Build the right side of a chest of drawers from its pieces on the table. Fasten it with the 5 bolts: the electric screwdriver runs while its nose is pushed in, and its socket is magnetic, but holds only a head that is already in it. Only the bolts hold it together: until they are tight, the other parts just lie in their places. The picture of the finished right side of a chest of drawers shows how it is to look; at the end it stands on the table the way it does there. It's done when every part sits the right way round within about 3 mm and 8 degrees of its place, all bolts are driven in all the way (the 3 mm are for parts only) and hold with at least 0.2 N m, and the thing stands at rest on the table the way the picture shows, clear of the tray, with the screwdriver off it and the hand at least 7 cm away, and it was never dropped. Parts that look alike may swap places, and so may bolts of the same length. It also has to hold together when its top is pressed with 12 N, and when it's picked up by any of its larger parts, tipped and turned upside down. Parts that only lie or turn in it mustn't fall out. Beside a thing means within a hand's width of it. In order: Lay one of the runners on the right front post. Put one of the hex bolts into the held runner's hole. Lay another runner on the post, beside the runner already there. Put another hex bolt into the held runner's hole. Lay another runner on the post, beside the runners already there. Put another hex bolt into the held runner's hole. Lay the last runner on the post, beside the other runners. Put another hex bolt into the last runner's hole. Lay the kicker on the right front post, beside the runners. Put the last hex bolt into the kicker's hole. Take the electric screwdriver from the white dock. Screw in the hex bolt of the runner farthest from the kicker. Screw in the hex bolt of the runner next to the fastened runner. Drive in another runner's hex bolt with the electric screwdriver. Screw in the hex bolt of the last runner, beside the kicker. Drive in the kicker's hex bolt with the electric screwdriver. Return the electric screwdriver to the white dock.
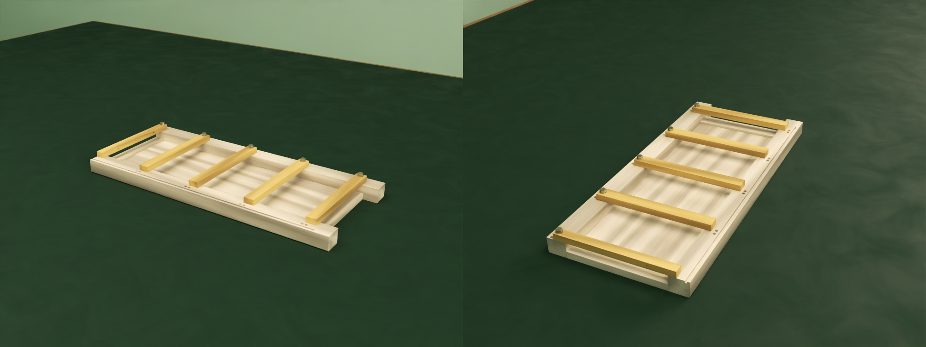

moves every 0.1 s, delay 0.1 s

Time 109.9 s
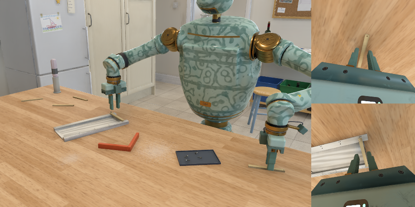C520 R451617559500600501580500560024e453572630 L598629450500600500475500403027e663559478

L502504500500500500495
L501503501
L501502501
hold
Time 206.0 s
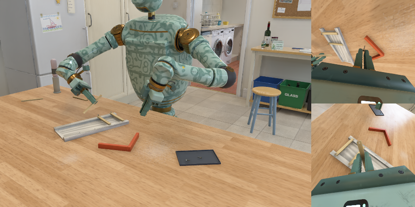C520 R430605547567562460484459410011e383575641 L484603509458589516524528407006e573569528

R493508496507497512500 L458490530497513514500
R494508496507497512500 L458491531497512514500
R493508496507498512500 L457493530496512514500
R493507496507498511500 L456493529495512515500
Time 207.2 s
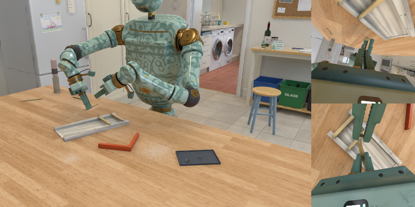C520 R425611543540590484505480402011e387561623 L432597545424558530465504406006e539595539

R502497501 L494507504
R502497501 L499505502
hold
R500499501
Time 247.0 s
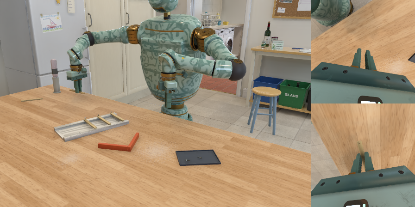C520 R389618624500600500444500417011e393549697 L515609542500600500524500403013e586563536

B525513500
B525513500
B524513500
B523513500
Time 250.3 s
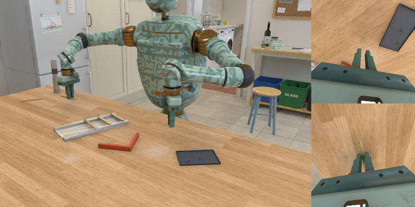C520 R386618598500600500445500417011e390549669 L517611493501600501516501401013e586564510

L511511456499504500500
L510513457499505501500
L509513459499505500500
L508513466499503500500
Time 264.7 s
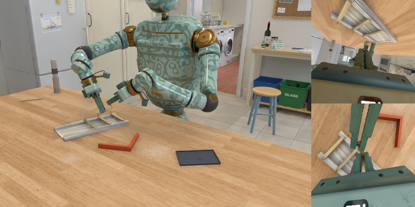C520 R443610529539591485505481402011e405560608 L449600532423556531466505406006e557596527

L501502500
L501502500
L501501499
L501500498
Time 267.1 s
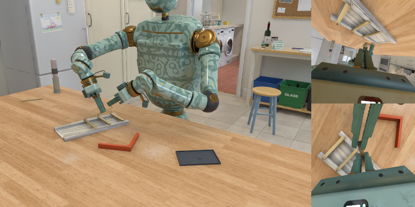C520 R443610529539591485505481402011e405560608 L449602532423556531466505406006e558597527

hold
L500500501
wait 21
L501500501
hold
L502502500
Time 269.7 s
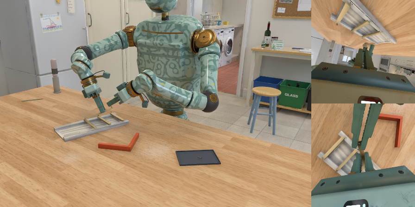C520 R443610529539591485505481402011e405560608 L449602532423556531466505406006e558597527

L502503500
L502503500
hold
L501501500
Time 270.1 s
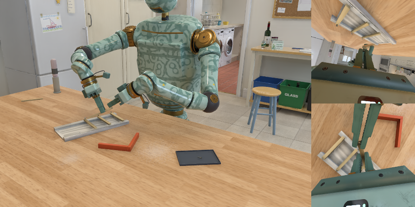C520 R443610529539591485505481402011e405560608 L450603532423556531466504406006e558597528

hold
hold
hold
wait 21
L501499501500500500514
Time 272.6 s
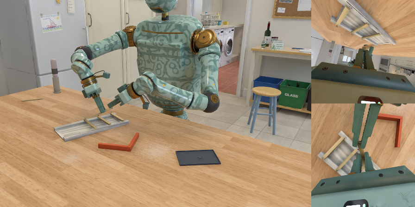C520 R443610529539591485505481402011e405560608 L450603532423556531466505406006e559597528

L501499501500500500507
hold
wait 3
L500499500
L500498500
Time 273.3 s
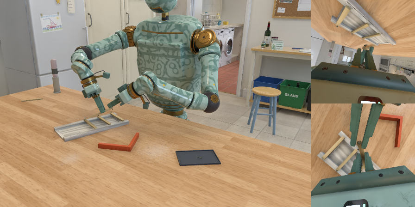C520 R443610529539591485505481402011e405560608 L450603532423556531466505406013e559597528

L501496500
L504492499
R500499501500499500500 L507489498
R499500500499497501500 L508485497e504496495
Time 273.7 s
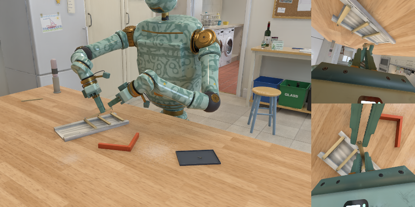C520 R443610529539591485506481402011e405560608 L451601531423556531466505406013e559596527

R497500499498494502500 L509482497
R495501500497489504500 L510484497
R492501500495485506500 L509486498
R488501499493479508500 L506490499
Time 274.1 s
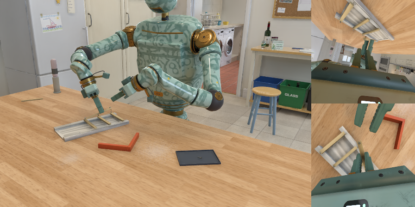C520 R441611529537592486519478404011e405560608 L455594530423556531466505406013e562594524

R485502499493474509500 L504494499
R484503498493472509500
R484503498493471510500
R484503498494470510500
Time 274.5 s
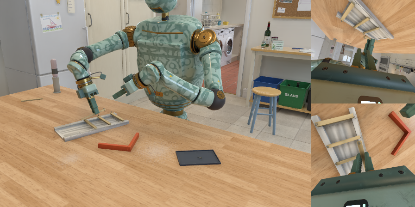C520 R434612528530595489558473423011e406561606 L457592529423556531466505406013e563592523

R483504498494469509500
R483504498495469509500
R483504498495469509500
R483504498496468509500
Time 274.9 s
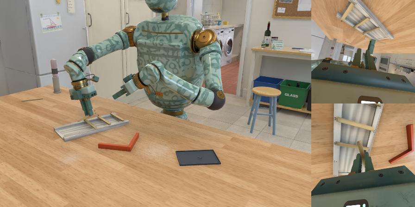C520 R427614528521598494590478461011e409561603 L457592529423556531466505406013e563592523

R483505498497468508500
R484505497498469508500
R483506497498469508500
R483506498499469507500
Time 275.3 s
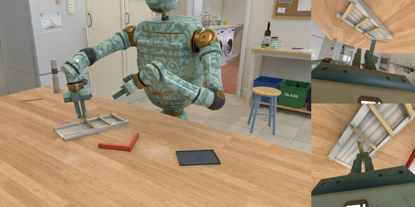C520 R419616526511599497599489509011e412562601 L457592529423556531466505406013e563592523

R484506499499470507500
R487508499500474506500
R489509499500479505500
R492509500500485503500
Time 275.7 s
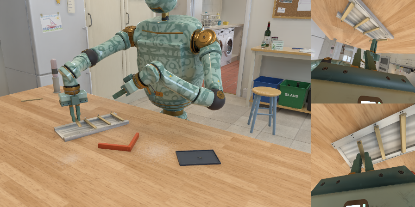C520 R412620526503600500587497550011e415562598 L457592529423556531466505406013e563592523

R496508500500491502500
R498506500500495502500
R500504500
hold
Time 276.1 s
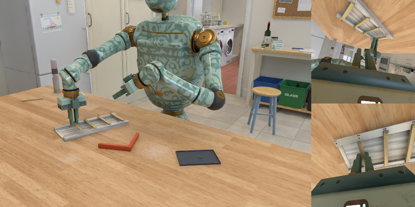C520 R410623526500600501580500561011e416564597 L457592529423556531466505406013e563592523

hold
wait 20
R500499501
R499500502
R498501502
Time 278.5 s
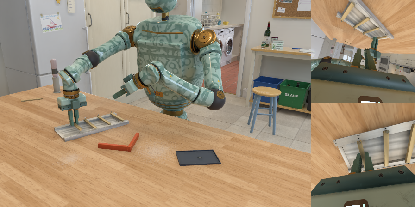C520 R410624526500600501580500560011e416564597 L457592529423556531466505406013e563592523

R498502503501500500500
R498503503
R499504502501500501500
R500504502
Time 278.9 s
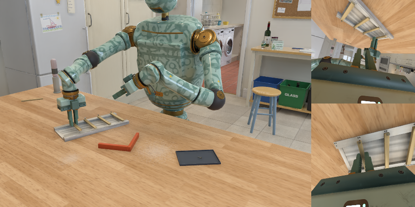C520 R409625527500600501580499560011e416565598 L457592529423556531466505406013e563592523

R501503501
R500502501
R500501500
R500501500
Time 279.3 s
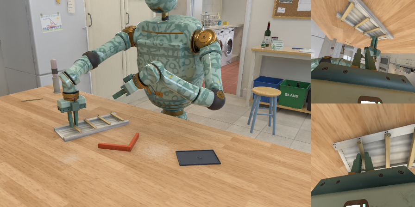C520 R409626527499600502580500560011e416565598 L457592529423556531466505406013e563592523

R500501500
R500500500500501500500
R499500501
R499500501
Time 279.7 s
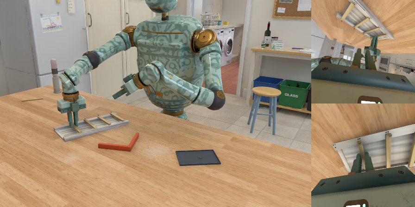C520 R409627527499600502580499560011e417565597 L457592529423556531466505406013e563592523

R500500501500500500500
R500500501500499500500
R501500501
R501500500
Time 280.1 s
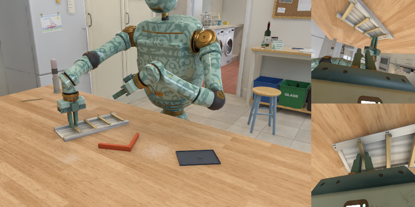C520 R409627527499600502580499560011e416565598 L457592529423556531466505406013e563592523

hold
R501501500
hold
R500501501500501500500
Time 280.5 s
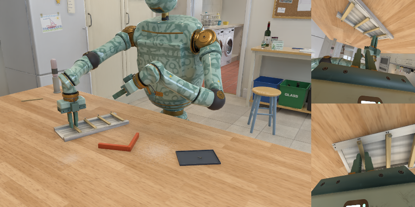C520 R409627527499600502580499560011e417566598 L457592529423556531466505406013e563592523

R500501501
R500501501500500500500
hold
hold
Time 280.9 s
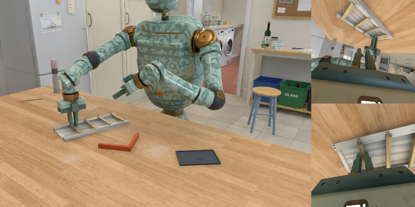C520 R409627527500600501580499560011e416566598 L457592529423556531466505406013e563592523

hold
hold
hold
hold
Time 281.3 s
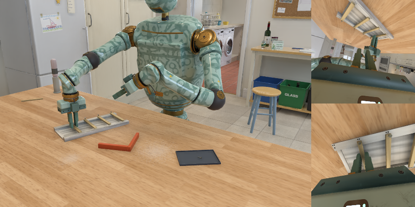C520 R409627527500600501580499560011e416566598 L457592529423556531466505406013e563592523

hold
hold
hold
hold
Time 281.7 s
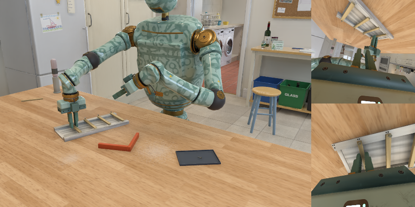C520 R409627527500600501580499560011e416566598 L457592529423556531466505406013e563592523

hold
hold
hold
hold
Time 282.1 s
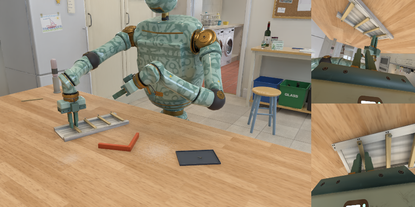C520 R409627527500600501580499560011e416566598 L457592529423556531466505406013e563592523

hold
hold
hold
hold
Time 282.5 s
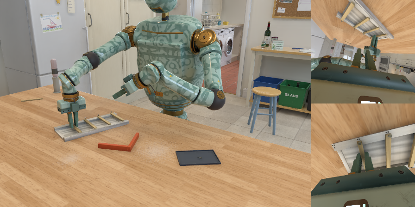C520 R409627527500600501580499560011e416566598 L457592529423556531466505406013e563592523

hold
hold
hold
hold
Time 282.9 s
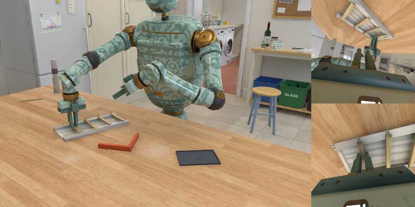C520 R409627527500600501580499560011e416566598 L457592529423556531466505406013e563592523

hold
hold
hold
hold
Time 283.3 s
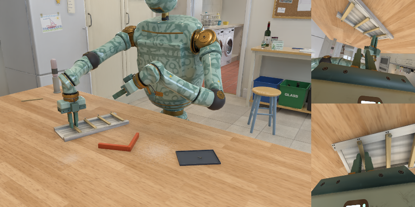C520 R409627527500600501580499560011e416566598 L457592529423556531466505406013e563592523

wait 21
R500501501500500500515
R500501501500500500507
hold
R500499500
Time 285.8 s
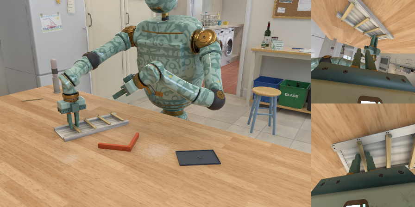C520 R409628527500600502580499560018e416566598 L457592529423556531466505406013e563592523

R500499500500500500506
hold
R501499500
hold
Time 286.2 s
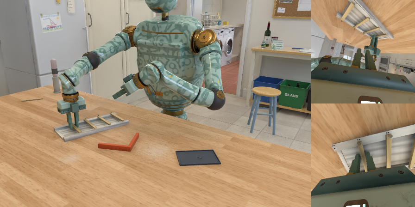C520 R409628527500600502580499560018e416566598 L457592529423556531466505406013e563592523

hold
hold
R500498500
R500495501
R500491501
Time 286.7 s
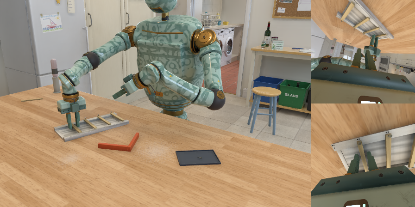C520 R409627527500600502580499560024e417566598 L457592529423556531466505406013e563592523

R500486500
R501482499
R501481500
R500483500
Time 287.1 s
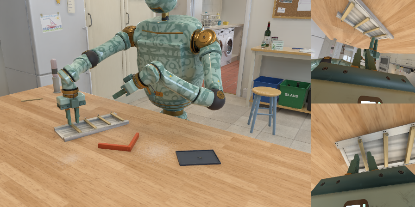C520 R409622527500600502580499560024e415563598 L457592529423556531466505406013e563592523

R500488501
R500493501
hold
hold
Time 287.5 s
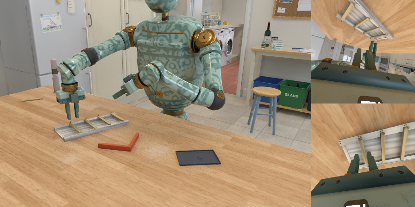C520 R409616527500600502580499560024e414561598 L457592529423556531466505406013e563592523

hold
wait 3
B500496500
B500490500
B500483500
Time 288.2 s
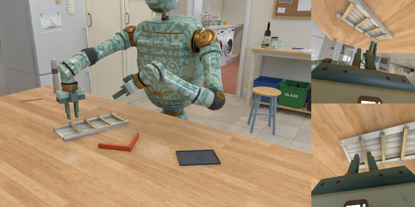C520 R409616527500600502580499560024e413561599 L456592529423556531466505406013e562592523

B500476500
B501470500
B501464500
B500459500
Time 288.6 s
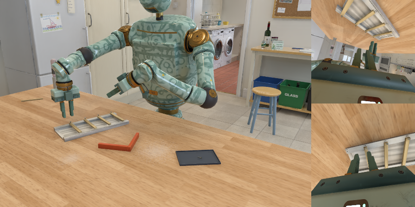C520 R401616533500600502580499560024e405561604 L448592536423556531466505406013e554592529

B500452500
B501448500
B501444500
B500439500
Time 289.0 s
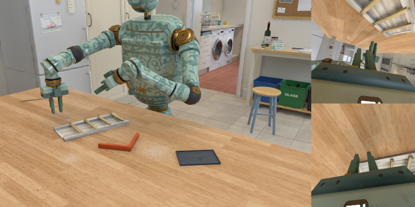C520 R384616545500600502580499560024e389561616 L431592548423556531466505406013e538592541

B500438499
B501435499
B501433500
B501431500
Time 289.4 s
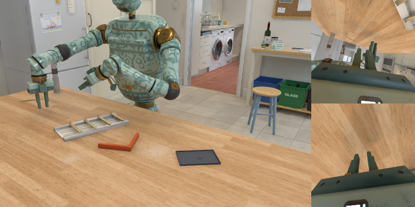C520 R361616562500600502580499560024e366561633 L409592564423556531466505406013e515592557

B501433500
B500432500
B500433500
B501435500
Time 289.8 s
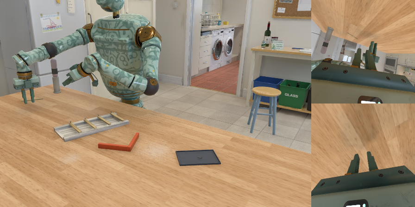C520 R337616580500600502580499560024e341561651 L384592582423556531466505406013e490592575

B501438500
B501441499
B500444499
L500499501 B500450500
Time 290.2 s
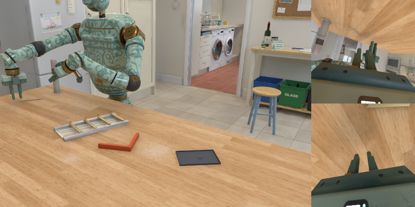C520 R314616596500600502580499560024e319561667 L361592598423556531466505406013e467592592

B501455500
B501460500
B500464500
B500471500
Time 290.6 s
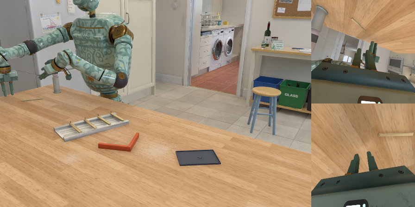C520 R297617608500600502580499560024e302561680 L344592611423556531466505406013e451592604

B500477500
B500485500
B500492500
hold
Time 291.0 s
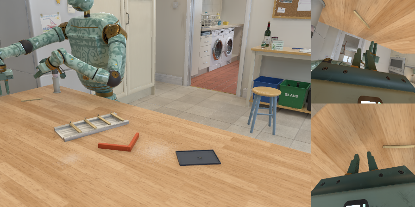C520 R288617615500600502580499560024e293561686 L336592617424557531466505406013e442592610

hold
hold
hold
hold
hold
